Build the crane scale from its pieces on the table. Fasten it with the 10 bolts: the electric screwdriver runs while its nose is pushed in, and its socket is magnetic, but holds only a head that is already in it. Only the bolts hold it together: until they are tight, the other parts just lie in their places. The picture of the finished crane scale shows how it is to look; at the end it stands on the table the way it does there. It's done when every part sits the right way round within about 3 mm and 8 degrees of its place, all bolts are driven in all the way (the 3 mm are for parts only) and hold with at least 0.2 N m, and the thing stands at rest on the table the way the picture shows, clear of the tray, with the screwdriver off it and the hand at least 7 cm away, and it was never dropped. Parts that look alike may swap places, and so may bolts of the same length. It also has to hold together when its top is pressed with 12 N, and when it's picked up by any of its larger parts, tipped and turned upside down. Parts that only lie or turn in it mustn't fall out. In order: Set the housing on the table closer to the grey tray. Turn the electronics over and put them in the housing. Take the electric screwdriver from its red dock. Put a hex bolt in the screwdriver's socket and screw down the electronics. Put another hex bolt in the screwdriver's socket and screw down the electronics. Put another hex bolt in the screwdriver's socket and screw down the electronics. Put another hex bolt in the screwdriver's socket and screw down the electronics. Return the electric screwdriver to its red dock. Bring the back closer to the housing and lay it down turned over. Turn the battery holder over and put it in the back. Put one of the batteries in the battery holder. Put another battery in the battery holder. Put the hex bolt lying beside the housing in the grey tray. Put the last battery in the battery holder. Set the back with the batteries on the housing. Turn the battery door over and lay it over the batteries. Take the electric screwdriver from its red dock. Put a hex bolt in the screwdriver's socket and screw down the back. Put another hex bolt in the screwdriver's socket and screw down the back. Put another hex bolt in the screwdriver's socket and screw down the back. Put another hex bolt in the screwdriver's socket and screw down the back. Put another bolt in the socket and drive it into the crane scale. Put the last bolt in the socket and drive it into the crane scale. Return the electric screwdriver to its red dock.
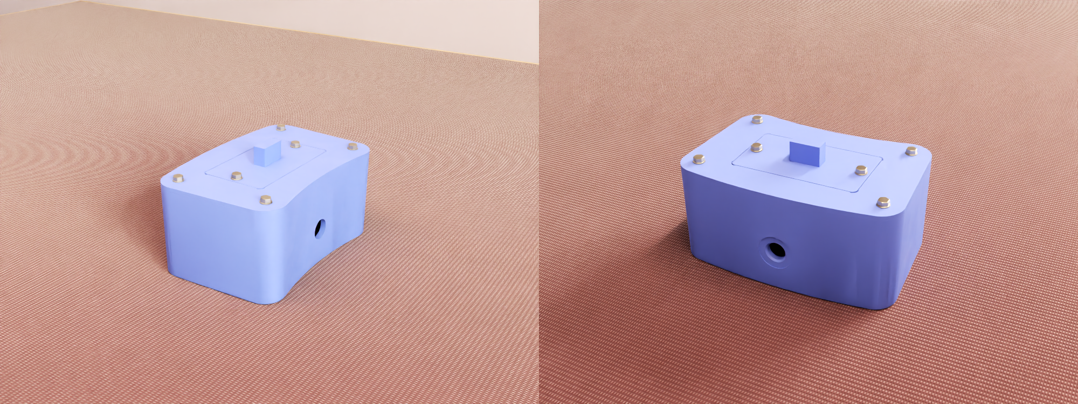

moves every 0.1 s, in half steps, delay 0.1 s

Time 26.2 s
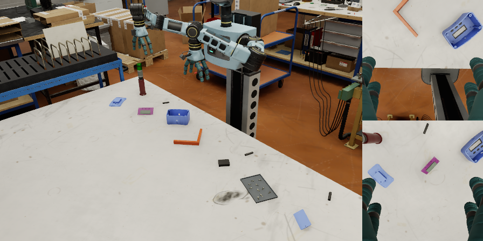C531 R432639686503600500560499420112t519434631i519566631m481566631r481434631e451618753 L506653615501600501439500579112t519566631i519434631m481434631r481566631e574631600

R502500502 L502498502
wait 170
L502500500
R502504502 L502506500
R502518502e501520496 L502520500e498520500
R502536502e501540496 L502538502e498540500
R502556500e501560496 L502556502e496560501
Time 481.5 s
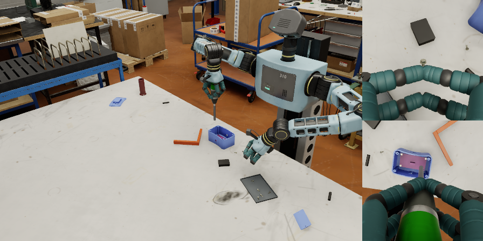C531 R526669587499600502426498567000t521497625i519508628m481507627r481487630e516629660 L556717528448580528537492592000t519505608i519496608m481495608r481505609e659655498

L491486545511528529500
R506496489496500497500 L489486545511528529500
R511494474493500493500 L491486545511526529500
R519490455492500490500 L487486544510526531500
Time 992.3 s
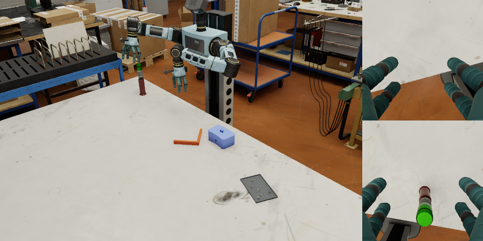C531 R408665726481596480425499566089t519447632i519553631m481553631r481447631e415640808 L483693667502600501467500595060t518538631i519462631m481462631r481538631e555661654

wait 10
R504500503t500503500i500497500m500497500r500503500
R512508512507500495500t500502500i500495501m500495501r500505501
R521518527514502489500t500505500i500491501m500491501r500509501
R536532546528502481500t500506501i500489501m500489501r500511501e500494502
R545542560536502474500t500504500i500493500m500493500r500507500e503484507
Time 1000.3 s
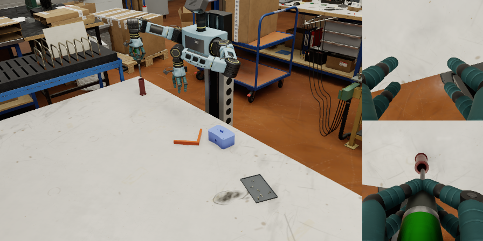C531 R417668739497600502425496566000t519494626i519506627m481514630r481484630e417634810 L483693668502600501467500595060t518538631i519462631m481462631r481538631e555661654

hold
hold
R502496502
hold
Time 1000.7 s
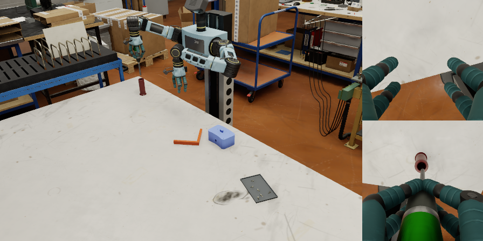C531 R417666739497600502425496566000t519494626i519506627m481514630r481484630e418631810 L483693667502600501467500595060t518538631i519462631m481462631r481538631e555661654

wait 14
B500503500
B501509500
B502515500
B503521500
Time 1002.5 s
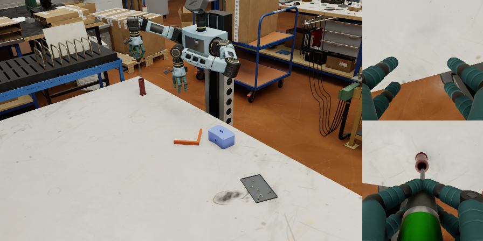C531 R417666738497600502425496566000t519494626i519506627m481514630r481484630e419631809 L484693667502600500467500595060t518538631i519462631m481462631r481538631e556661653

B503527500
B504533500
B505538501
B505543501
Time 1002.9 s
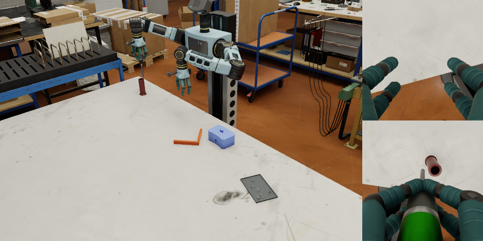C531 R423666728497600502425496566000t519494626i519506627m481514630r481484630e425631799 L489693657502600501467500595060t518538631i519462631m481462631r481538631e562661644

B505548500
B506553500
B507557500
B507560501
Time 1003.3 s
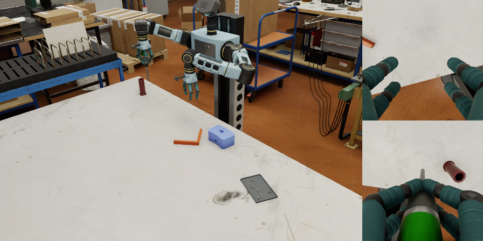C531 R434666711497600502425496566000t519494626i519506627m481514630r481484630e435631782 L500693640502600501467500594060t518538631i519462631m481462631r481538631e572661627

B507563501
B508566501
B508569500
B508571500
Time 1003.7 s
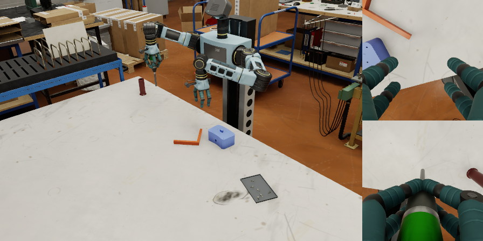C531 R448666688497600502425496566000t519494626i519506627m481514630r481484630e449631759 L515693617502600501467500594060t518538631i519462631m481462631r481538631e587661604

B508572500
B509572501
B509572501
B509572501
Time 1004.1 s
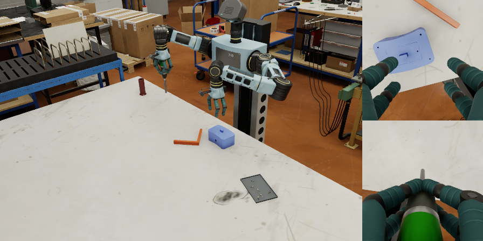C531 R465666661497600502425496566000t519494626i519506627m481514630r481484630e466631733 L531693591502600501467500594060t518538631i519462631m481462631r481538631e603661578

B508572500
B508570500
B508568501
B508566501
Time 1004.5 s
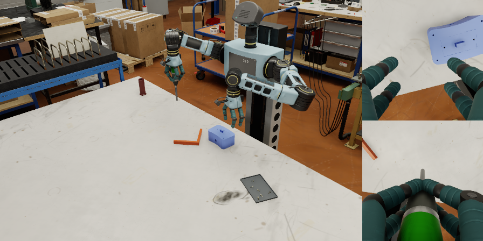C531 R481666635497600502425496566000t519494626i519506627m481514630r481484630e482631707 L548693564502600501467500594060t518538631i519462631m481462631r481538631e620661552

B508564500
B507560500
B506556501
B506552501
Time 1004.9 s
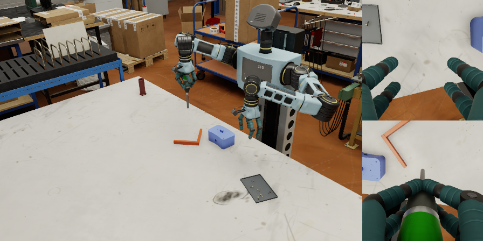C531 R496666611497600503425496566000t519494626i519506627m481514630r481484630e496631683 L562693541502600501467500594060t518538631i519462631m481462631r481538631e634661529

B506548500
B505543500
B504538500
B504533500
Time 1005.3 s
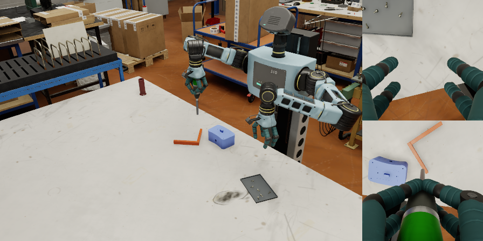C531 R507666594497600503425496566000t519494626i519506627m481514630r481484630e507631665 L574693523502600501467500594060t518538631i519462631m481462631r481538631e646661511

B503527500
B503521500
B502515500
B501509500
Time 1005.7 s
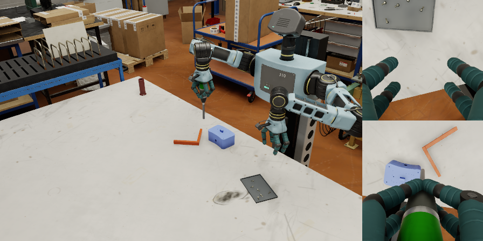C531 R514666583497600503425496566000t519494626i519506627m481514630r481484630e514631655 L580693513502600501467500594060t518538631i519462631m481462631r481538631e652661501

hold
hold
hold
hold
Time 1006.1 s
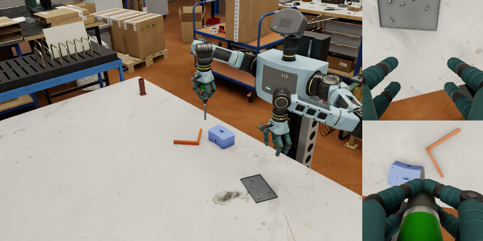C531 R515666582497600502425496566000t519494626i519506627m481514630r481484630e515631653 L581693511502600501467500594060t518538631i519462631m481462631r481538631e653661499

hold
hold
hold
hold
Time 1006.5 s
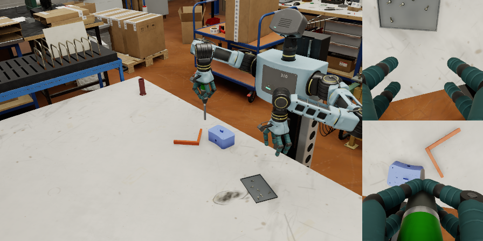C531 R514666582497600502425496566000t519494626i519506627m481514630r481484630e515631653 L581693511502600501467500594060t518538631i519462631m481462631r481538631e653661499

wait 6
R507498503
R521502508498500500500
R538506515496500499500
R556510525494500499500
R566512527492500498500
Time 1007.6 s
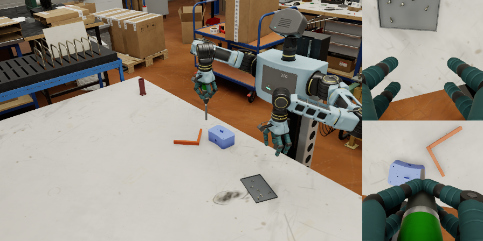C531 R517666583497600502425496566000t519494626i519506627m481514630r481484630e515632655 L581693511502600501467500594060t518538631i519462631m481462631r481538631e653661499

R564510525492500498500
R553508519494500499500
R535504511
hold
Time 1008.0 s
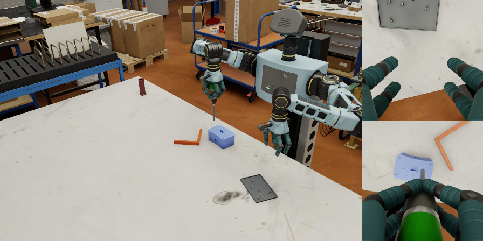C531 R526668586497600498425499566000t519494626i519506627m481513630r481484630e514633659 L581693511502600501467500594060t518538631i519462631m481462631r481538631e653661499

hold
hold
hold
hold
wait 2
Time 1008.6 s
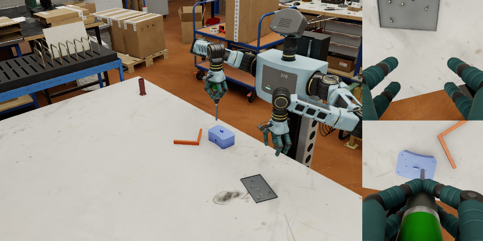C531 R529669587497600497425500566000t519494626i519506627m481513630r481484630e514633660 L581693511502600501467500594060t518538631i519462631m481462631r481538631e653661499

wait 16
Lt500501500r500501500
Lt500506501i500494501m500494501r500506501
Lt500513502i500485502m500489502r500511502
Lt500520501i500481501m500478501r500522501
Lt500520499i500481499m500477499r500523499
Lt500513499
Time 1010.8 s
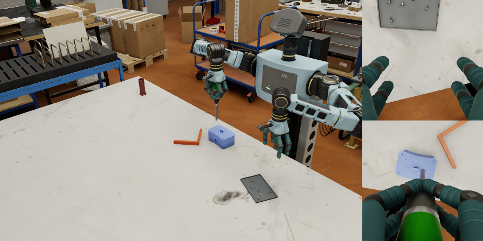C531 R529669586497600497425500566000t519494626i519506627m481513630r481484630e514633660 L581693511502600501467500594084t518551633i519450633m481452633r481548633e653661499

Lt500507499i500490498
Lt500504499i500493499m500496499r500504499
hold
hold
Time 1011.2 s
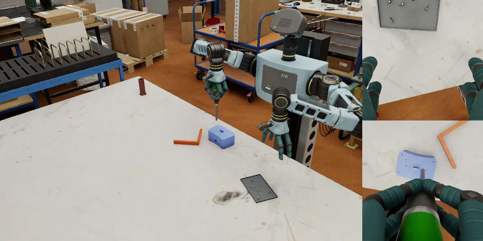C531 R529669586497600497425500566000t519494626i519506627m481513630r481484630e514633660 L581693511502600501467500594112t518565631i519435631m481435631r481565631e653661499

L498502500500504502500t500499500i500501500m500501500r500499500
L489512496502518509500t500499500i500501500m500501500r500499500
L476524489507536516500t500501500m500499500r500501500
L459542480512558525500t500501500m500499500r500501500
L451554470514574533500t500501500i500499500m500499500r500501500
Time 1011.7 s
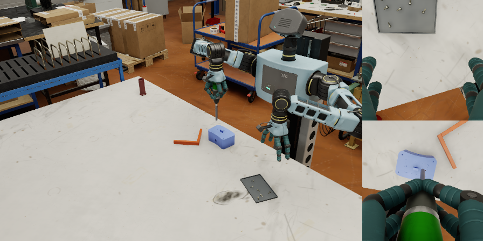C531 R529669587497600497425500566000t519494626i519506627m481513630r481484630e514633660 L580694511500600501471499596112t518565631i519435631m481435631r481565631e654662499

L446562465515582540500
L444562461512586545500
L441560460507586548500
L440558462502582551500
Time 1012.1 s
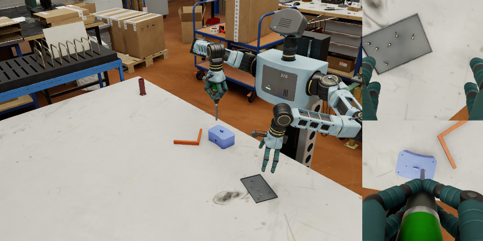C531 R529669586497600497425500566000t519494626i519506627m481513630r481484630e514633660 L571704506484598515518488598112t518566631i519434631m481434631r481566631e655667499

L445552467501572547500
L456544473501558539500
L473528483499536526500
hold
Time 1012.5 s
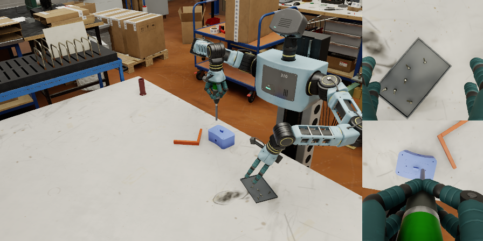C531 R529669586497600497425500566000t519494626i519506627m481513630r481484630e514633660 L562713500469591527559495581112t518566631i519434631m481434631r481566631e654672500

L496504497498506508500
hold
hold
hold
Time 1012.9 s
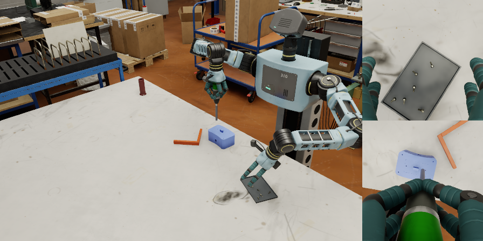C531 R529669587497600497425500566000t519494626i519506627m481513630r481484630e514633660 L560715499466589530565500576112t518566631i519434631m481434631r481566631e653674501

hold
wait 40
L502498502500496498500t500492500i500507500m500507500r500493500
L500500502506480491500t500487500i500512500m500512500r500488500
L498502502511460484500t500488500i500512500m500512500r500489500
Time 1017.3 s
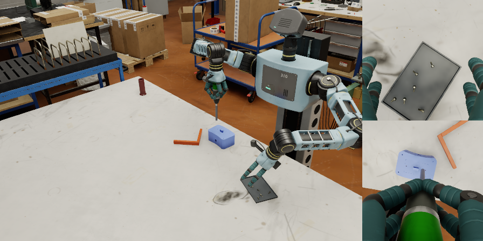C531 R529669586497600497425500566000t519494626i519506627m481513630r481484630e514633660 L560715499466589530564499577108t518562631i519437631m481437631r481563631e653674501

L494504499519432473500t500489500i500511500m500511500r500489500
L494506499523410464500t500488498i500511500m500511500r500489500
L492506498528396459500t500488493i500511497m500511497r500489498
L493508497528390459500t500486486i500511492m500511491r500489492
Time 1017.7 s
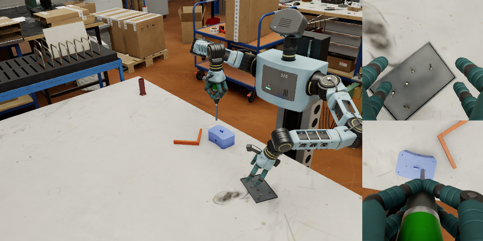C531 R529669586497600497425500566000t519494626i519506627m481513630r481484630e514633660 L559716499469591527530483594078t518545630i519451631m481451631r481549631e652673500

L493508497526386460500t500485483i500514485m500514485r500487486
L494508499524384462500t500488486i500515483m500515483r500485483
L492508498524384462500t500491491i500513486m500512487r500487486
L492508498521382463500t500491495i500509490m500509490r500491489
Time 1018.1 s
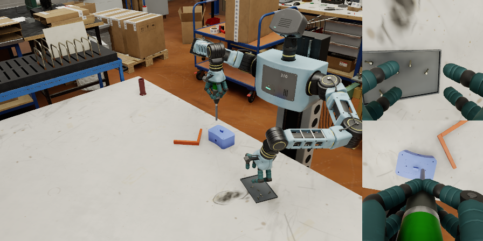C531 R529669586497600497425500566000t519494626i519506627m481513630r481484630e514633660 L557717498474594523465469588043t519528612i519468617m481468616r481532617e648673501

L492508500521382465500t500490498i500508495m500509495r500492494e471492501
L492508498519380467500t500489499i500509497m500509497r500492497
L492508498516380470500t500489500i500510499m500510499r500490499
L492508498514380470500t500495500i500512499m500512499r500487499
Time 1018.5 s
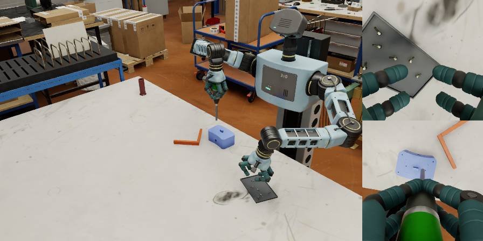C531 R529669586497600497425500566000t519494626i519506627m481513630r481484630e514633660 L556719497479596519414473543021t519516609i519479610m481479610r481522610e644672501

L492510498512380472500t500496500i500506499m500505499r500494499
L490510500511378474500i500505500m500505500r500495500
L490510500509376475500t500498499i500501499m500502499r500499499
L491508502507376477500t500496498i500505497m500506497r500495497
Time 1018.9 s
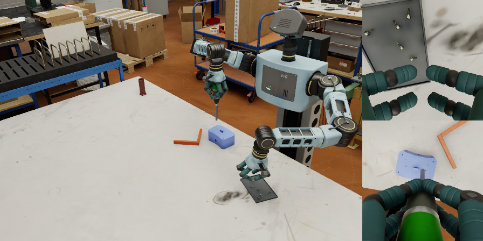C531 R529669586497600497425500566000t519494626i519506627m481513630r481484630e514633660 L554721496484598513403487477007t519511609i519487609m481487609r481513609e639672501

L492508500506376479500t500494496i500509494m500509494r500491494
L490510500504376480500i500508495r500492495
L490510500501376484500t500503502i500499502m500498502r500501502
L490510498499378485500m500496504
